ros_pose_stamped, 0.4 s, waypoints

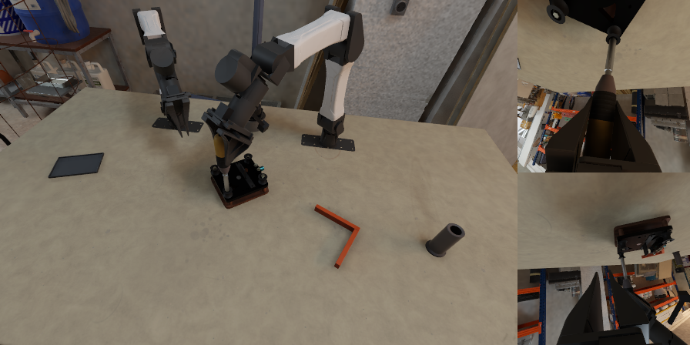R 264 -166 133, 63 45 -63, -59 81 -2, 16. L 402 4 186, 54 -46 -70, 65 76 0, 34. Camera 841 160 618, -68 -11 -73, -17 99 1
right_pose: {position: {x: 0.2642, y: -0.1664, z: 0.1332}, orientation: {x: -0.283, y: 0.856, z: 0.128, w: 0.413}}
right_gripper: {position: 0.0163}
left_pose: {position: {x: 0.4020, y: 0.0038, z: 0.1857}, orientation: {x: 0.318, y: 0.867, z: -0.134, w: 0.360}}
left_gripper: {position: 0.0340}

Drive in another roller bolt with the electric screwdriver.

left_pose: {position: {x: 0.4019, y: 0.0040, z: 0.1851}, orientation: {x: 0.318, y: 0.866, z: -0.134, w: 0.361}}
left_gripper: {position: 0.0240}
